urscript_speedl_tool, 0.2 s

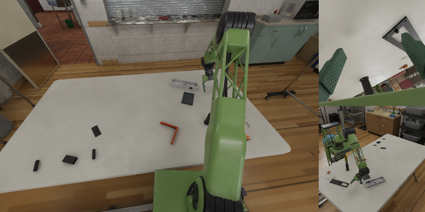R 451 685 810, 23 84 -49, 96 -28 -2, 95. Base. Head 2 48. Camera 747, 0 74 67, 100 0 0

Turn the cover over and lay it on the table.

speedl(in_tool([-0.045, 0.094, 0.050, -0.34, -0.71, -0.78]), a=5)
rq_move(23)
set_base([0.000, 0.000, 0.00])
set_head([0.00, 0.00])
